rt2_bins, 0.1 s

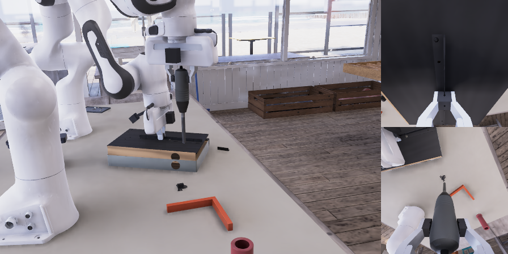R 430 -270 322, 0 0 -100, 78 -63 0, 38. L 394 -31 82, 6 -5 -100, 45 90 -2, 0. Camera 260 -1189 486, 19 93 -31, 98 -21 -4

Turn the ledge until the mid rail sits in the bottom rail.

0 128 128 128 128 128 128 255 128 128 128 128 127 128 255
